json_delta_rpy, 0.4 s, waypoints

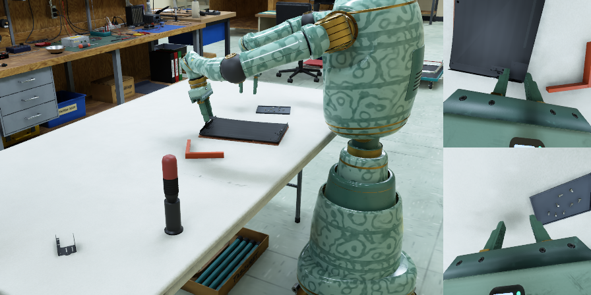R 562 -128 80, 1 1 -100, -98 -22 -2, 52. L 534 244 76, -26 -6 -96, -22 98 0, 31. Base. Camera -386 1655 648, 48 -79 -38, -86 -52 -2

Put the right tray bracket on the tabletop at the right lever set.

{"right": {"position": {"x": -0.1, "y": -0.1, "z": 0.1}, "rotation": {"roll": 0.0, "pitch": 0.0, "yaw": 0.1}}, "left": {"position": {"x": 0.1, "y": 0.3, "z": -10.6}, "rotation": {"roll": 0.1, "pitch": -0.2, "yaw": 0.0}, "grip": 0.00}, "base": {"forward": 0.0, "left": -0.2, "turn_left": 0.0}}
